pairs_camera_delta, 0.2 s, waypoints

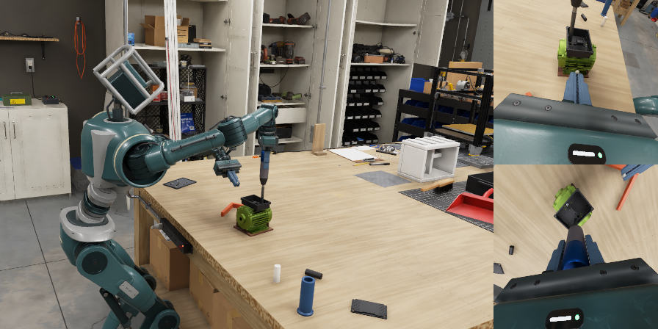R 71 0 1893, -5 96 28, -16 -29 94, 35. L -44 79 2048, 42 69 -59, -86 10 -50, 2. Base. Camera 795, 6 -96 -28

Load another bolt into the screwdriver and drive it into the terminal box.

R: position x=+0 y=+5 z=+1 rotation rx=+0.0 ry=-0.1 rz=+0.2 grip=-35 | L: position x=+2 y=+0 z=-3 rotation rx=-0.7 ry=+1.4 rz=+0.1 grip=-2
